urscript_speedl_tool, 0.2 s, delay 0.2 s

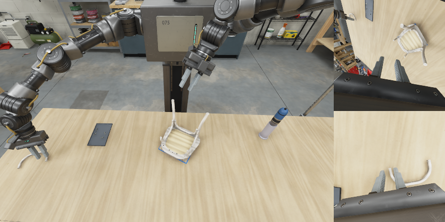R -612 668 333, 10 94 -32, -96 0 -28, 24. L 70 379 480, -46 80 -38, 86 51 3, 31. Base. Camera 713, -1 74 67, 100 2 0

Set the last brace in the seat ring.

speedl(in_tool([0.002, 0.002, 0.051, -0.03, 0.03, -0.05]), a=5) # right
rq_move(199) # right
speedl(in_tool([0.000, 0.000, 0.000, 0.00, 0.00, 0.00]), a=5) # left
rq_move(184) # left
set_base([0.000, 0.000, 0.00])
